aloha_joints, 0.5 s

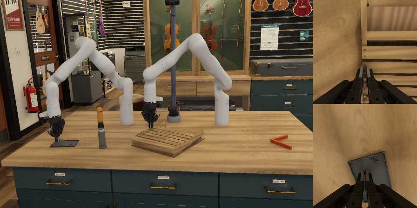R joints -28 47 16 89 -17 46 -50, 483 -648 42, 0 0 -100, -98 18 0, 2. L joints 31 51 -46 88 41 58 122, 343 -112 88, 0 -3 -100, 50 87 -2, 6. Camera 2002 176 633, -96 -14 -24, -14 99 -4
[0.546, 0.893, -0.808, 1.529, 0.714, 1.010, 2.123, 0.07, -0.480, 0.828, 0.283, 1.546, -0.288, 0.808, -0.877, 0.02]

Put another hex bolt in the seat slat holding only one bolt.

[0.547, 0.894, -0.806, 1.532, 0.716, 1.005, 2.120, 0.24, -0.547, 0.617, 0.231, 1.554, -0.215, 1.034, -0.650, 0.00]
